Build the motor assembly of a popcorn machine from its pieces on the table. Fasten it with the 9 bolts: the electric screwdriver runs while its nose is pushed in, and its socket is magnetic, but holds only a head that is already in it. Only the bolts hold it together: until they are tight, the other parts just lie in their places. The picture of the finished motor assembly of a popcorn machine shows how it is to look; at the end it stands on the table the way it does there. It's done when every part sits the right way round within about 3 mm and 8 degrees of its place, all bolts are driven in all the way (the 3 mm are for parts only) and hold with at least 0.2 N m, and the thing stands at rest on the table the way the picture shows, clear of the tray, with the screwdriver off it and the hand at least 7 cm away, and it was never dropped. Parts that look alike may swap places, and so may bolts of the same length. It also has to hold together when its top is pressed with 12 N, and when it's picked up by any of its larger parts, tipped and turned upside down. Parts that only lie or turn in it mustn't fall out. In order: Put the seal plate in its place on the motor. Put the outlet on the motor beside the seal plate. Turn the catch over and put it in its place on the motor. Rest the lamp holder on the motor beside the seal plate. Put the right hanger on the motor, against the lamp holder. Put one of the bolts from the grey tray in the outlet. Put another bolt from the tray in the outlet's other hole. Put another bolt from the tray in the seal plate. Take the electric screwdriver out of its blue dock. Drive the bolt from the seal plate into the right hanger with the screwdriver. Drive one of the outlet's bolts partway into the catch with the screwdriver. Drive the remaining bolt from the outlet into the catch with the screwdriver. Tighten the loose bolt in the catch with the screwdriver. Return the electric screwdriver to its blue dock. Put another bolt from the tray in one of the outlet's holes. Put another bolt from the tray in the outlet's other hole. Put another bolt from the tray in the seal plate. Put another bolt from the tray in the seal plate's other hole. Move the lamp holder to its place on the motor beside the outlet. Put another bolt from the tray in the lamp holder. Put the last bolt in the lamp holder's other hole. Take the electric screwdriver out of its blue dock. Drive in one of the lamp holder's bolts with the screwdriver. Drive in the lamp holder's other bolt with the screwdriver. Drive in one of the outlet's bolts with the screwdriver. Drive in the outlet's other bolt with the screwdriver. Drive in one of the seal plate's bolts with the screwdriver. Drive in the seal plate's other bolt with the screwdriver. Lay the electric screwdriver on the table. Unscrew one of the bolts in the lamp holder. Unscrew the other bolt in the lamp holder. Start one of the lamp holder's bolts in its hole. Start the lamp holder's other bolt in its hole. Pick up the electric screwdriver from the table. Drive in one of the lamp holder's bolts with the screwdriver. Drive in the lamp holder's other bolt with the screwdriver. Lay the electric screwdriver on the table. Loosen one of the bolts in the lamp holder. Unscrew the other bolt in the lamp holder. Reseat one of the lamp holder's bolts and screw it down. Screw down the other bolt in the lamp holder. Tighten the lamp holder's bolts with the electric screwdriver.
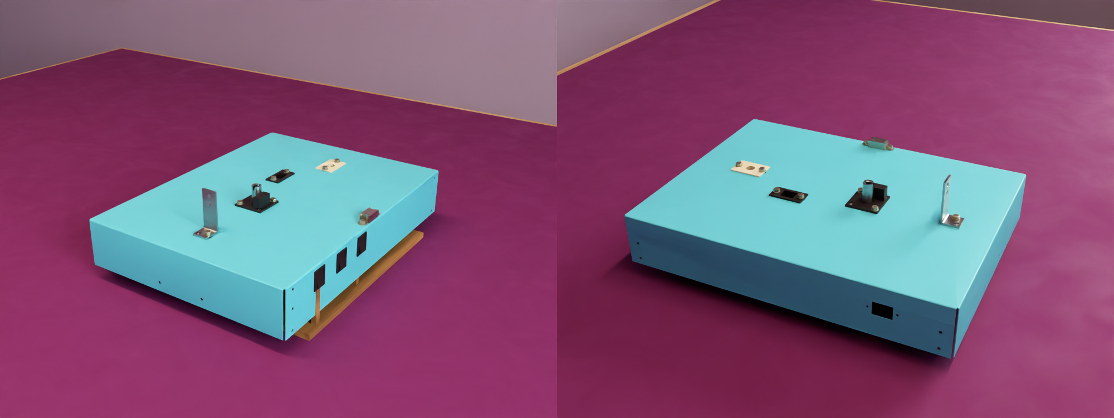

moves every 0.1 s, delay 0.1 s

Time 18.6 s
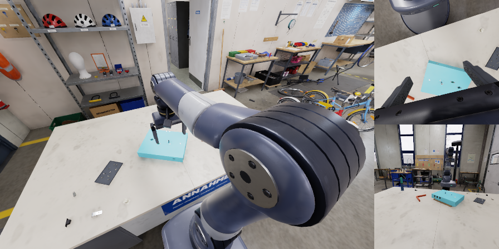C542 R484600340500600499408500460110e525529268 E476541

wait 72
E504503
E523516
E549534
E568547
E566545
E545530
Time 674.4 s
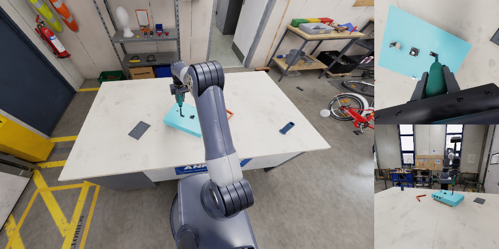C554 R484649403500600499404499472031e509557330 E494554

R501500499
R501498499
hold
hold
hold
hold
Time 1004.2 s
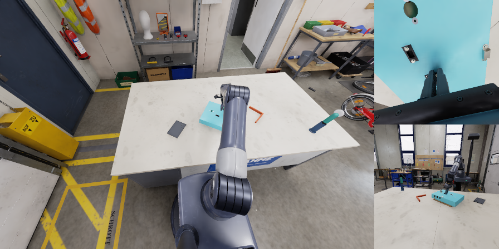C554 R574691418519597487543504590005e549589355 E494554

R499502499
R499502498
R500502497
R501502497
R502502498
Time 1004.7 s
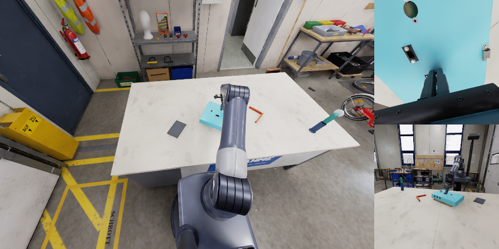C554 R574691418519597488543503590005e549589355 E494554

hold
R503502499
R503502500
R502502500500500500500
R501502500
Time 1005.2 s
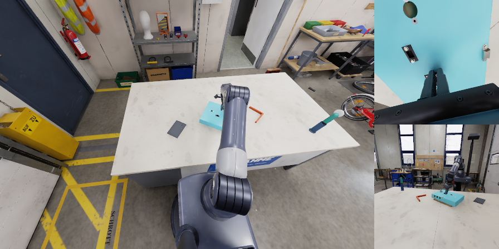C554 R575691419518597487543504590005e550590355 E494554

hold
R500502499
hold
hold
hold
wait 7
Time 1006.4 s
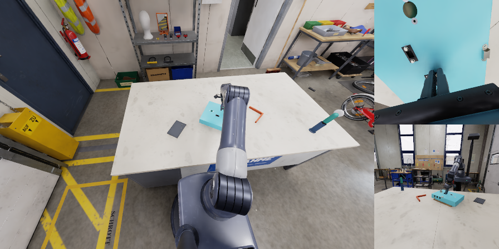C554 R574691419519597487543504590005e550590355 E494554

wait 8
R500501498
hold
R500500498
hold
hold
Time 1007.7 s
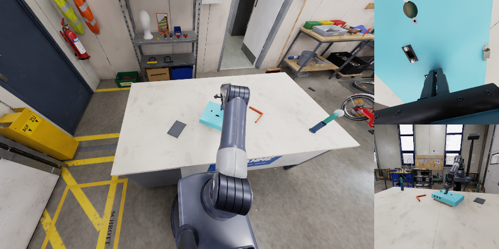C554 R574691418519597487543504590005e549589355 E494554

hold
hold
hold
hold
hold
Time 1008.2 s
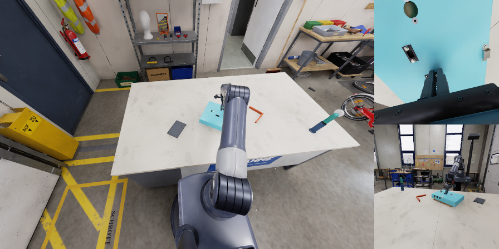C554 R574691418519597487543504590005e549589355 E494554

hold
hold
hold
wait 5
R500500498500500500515
R500500498500500500512
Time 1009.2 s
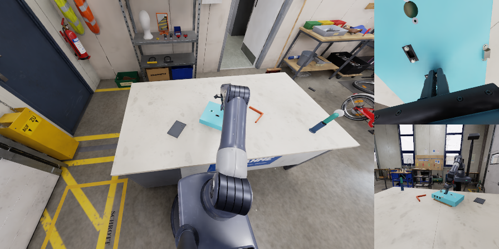C554 R574691418518597487543504590006e549589355 E494554

R501500499
hold
hold
hold
hold
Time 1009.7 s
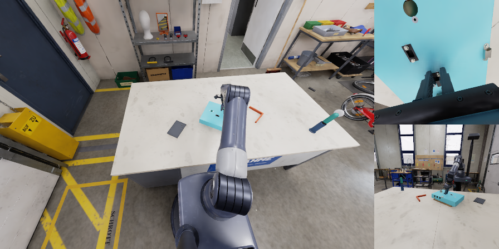C554 R574692418518597487543504590017e550589355 E494554

hold
hold
hold
hold
hold
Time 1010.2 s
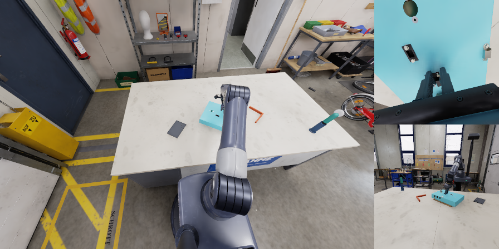C554 R574692418518597487543504590017e550589355 E494554

hold
hold
hold
hold
hold
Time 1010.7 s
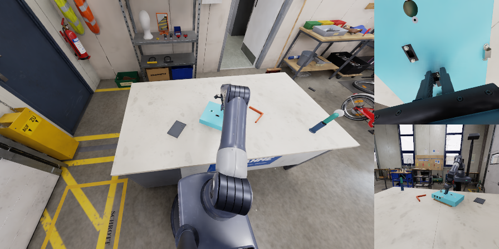C554 R574692418518597487543504590017e550589355 E494554

hold
hold
hold
hold
hold
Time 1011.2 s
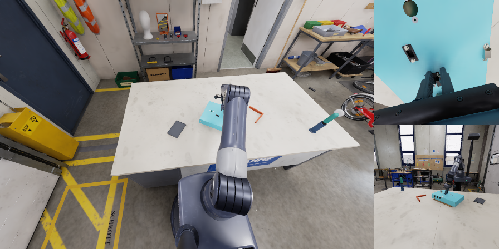C554 R574692418518597487543504590017e550589355 E494554

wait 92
R500499499500500501503
R499499499502500503500
R500499500505500506495
R500499499506500508500
R500499499506501508500
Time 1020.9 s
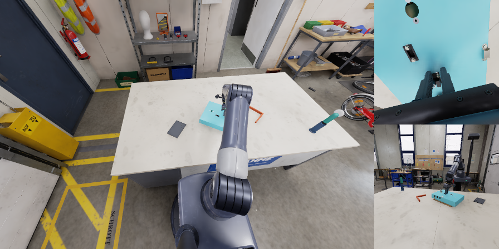C554 R574692418511599493542502591016e552586353 E494554

R499499500506501508500
R499499500506500507500
R500499499504500505500
R502499498501500502500
hold
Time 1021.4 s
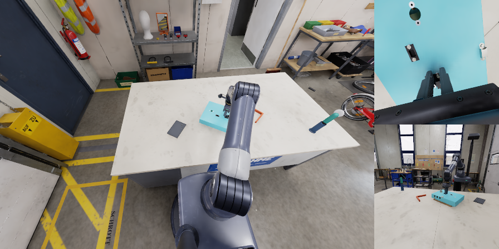C554 R574691418500600501543499590016e555583352 E494554

hold
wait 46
R500499499500500500497
hold
R500499499500500500497
hold
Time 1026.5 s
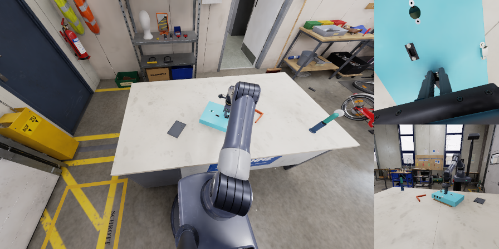C554 R574691418500600500543500590009e556583351 E494554

R500500500500500500497
hold
hold
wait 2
R500500500501500500500
hold
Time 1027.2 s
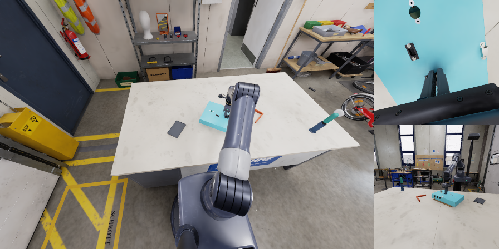C554 R574691418500600499543500590006e556583352 E494554

hold
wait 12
R500499499
R500498499
R501497499
R501496498
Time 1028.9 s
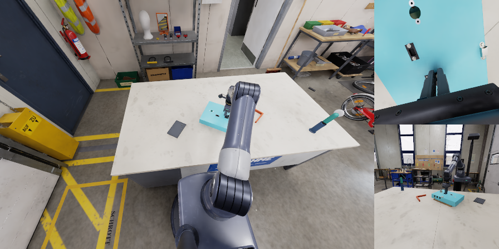C554 R574691418500600500543500590006e556583351 E494554

R501495498
R500495499
R500495499
R500494499
R501493499
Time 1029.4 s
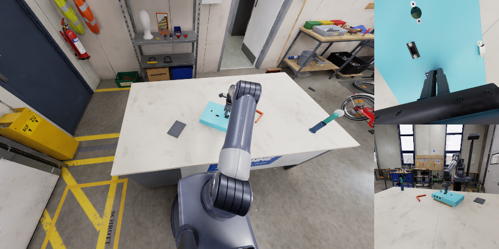C554 R575689418500600500543500590006e556581351 E494554

R501493500
R500496500
hold
hold
hold
hold
R500499499
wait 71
R500499499500500499497
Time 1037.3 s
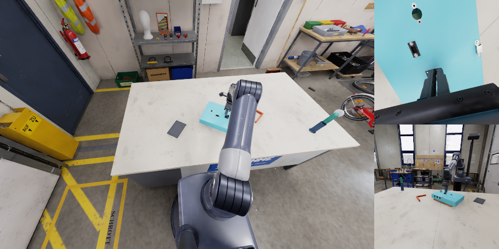C554 R575687418500600500543500590006e556580350 E494554

R500498499497500496500
R500497500495500493500
R499498499494500492504
R499497499494500492500
R499497499494500492500
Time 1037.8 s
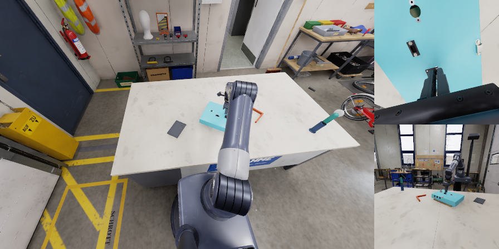C554 R575686418512599492543502590006e552583352 E494554

R499497499495500493500
R499498499497499496500
R500499499499499498500
hold
hold
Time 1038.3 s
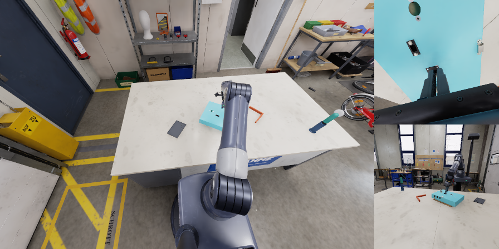C554 R574686418519597487542504590006e549585354 E494554

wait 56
R499500499
R499501500
R499502500
R500503500
R500504500
R500505500
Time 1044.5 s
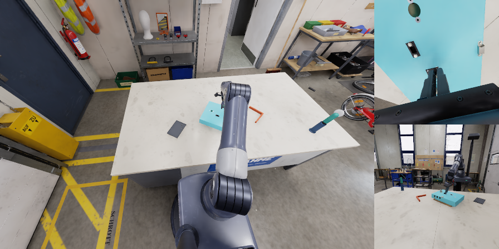C554 R574687418519597487542504590006e549587354 E494554

R500504499
R500503499
R500503499
R500503498
hold
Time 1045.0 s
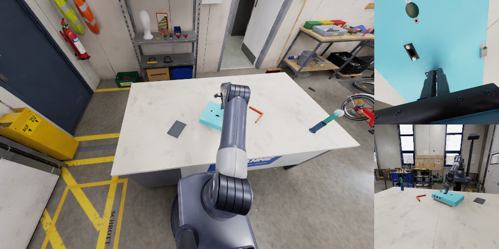C554 R574690418519597487542504590006e549588355 E494554

R499500499
hold
hold
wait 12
R501499499
R501500499
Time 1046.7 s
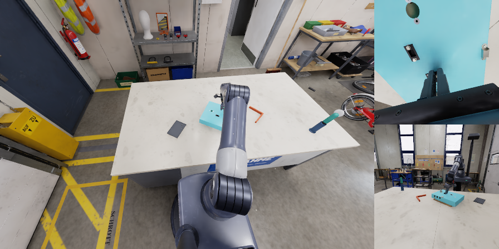C554 R574690418519597487542504590006e549588355 E494554

hold
R500501499
R500501500
R500502500
R500502499
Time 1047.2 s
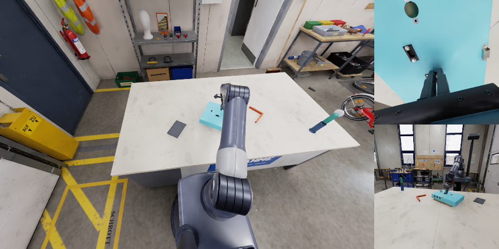C554 R574691418519597487542504590006e549589355 E494554

R500501499
R500500499
R500500498
R500500498
hold
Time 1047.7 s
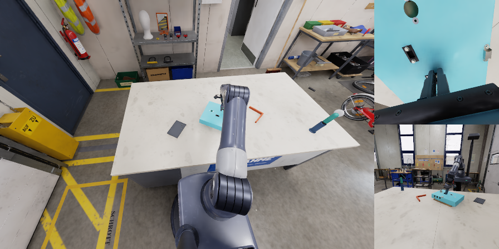C554 R574692418519597487542504590006e549589355 E494554

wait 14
R500500499
R500501500
R499501500
hold
R498500499
hold
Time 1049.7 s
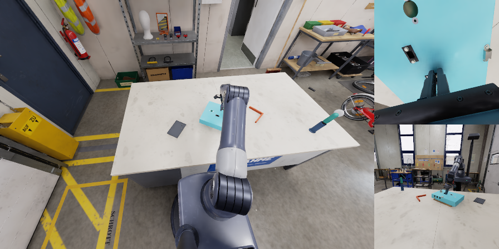C554 R574692418519597487543504590006e549590355 E494554

R499500498
R500500498
R501500499
R502500500
hold
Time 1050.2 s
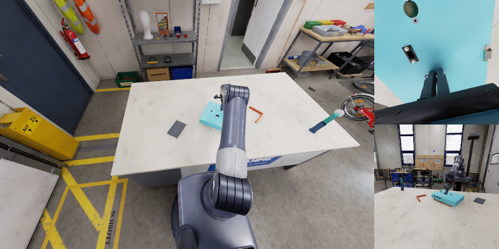C554 R574692418519597487542504590006e549589355 E494554

R502500501
R501500502
R500500502
R500499501501500500500
R500499500
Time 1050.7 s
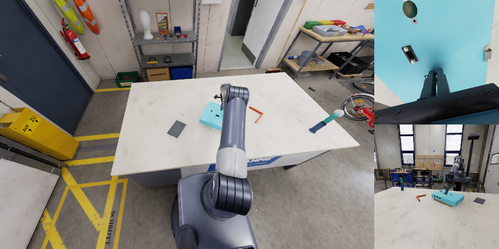C554 R574692418519597486543505590006e549590355 E494554

hold
R500498499
hold
hold
hold
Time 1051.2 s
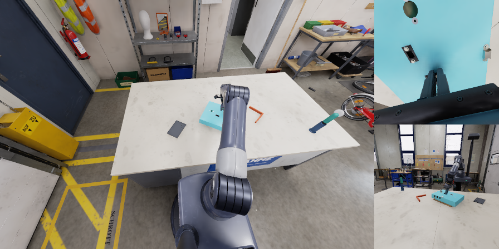C554 R574692418519597487543504590006e549590355 E494554

hold
hold
hold
hold
hold
hold
hold
hold
hold
hold
hold
hold
hold
hold
R500500499
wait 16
R500500499
hold
R501500499
hold
hold
hold
hold
hold
hold
hold
hold
hold
hold
hold
hold
hold
hold
R501500499500500500515
R501500499500500500511
hold
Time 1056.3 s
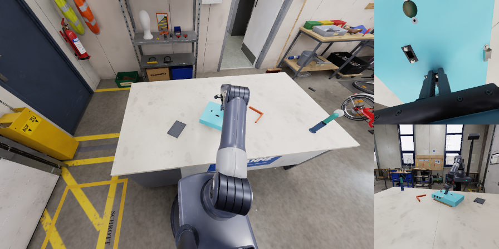C554 R574692418518597487543504590014e550590355 E494554

R500500500
hold
hold
hold
hold
hold
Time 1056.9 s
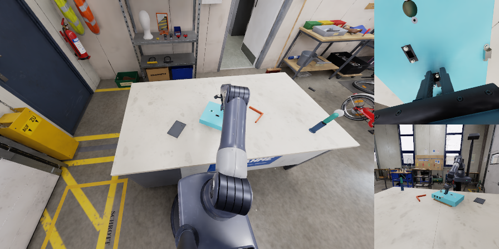C554 R574692418519597487543504590017e550590355 E494554

hold
hold
hold
hold
hold
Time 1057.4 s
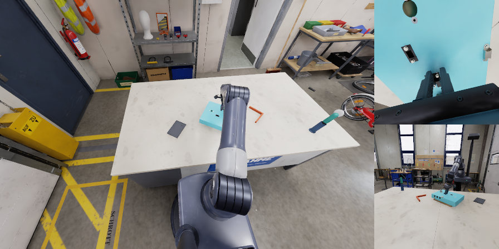C554 R574692418519597487543504590017e550590355 E494554

hold
hold
hold
hold
hold
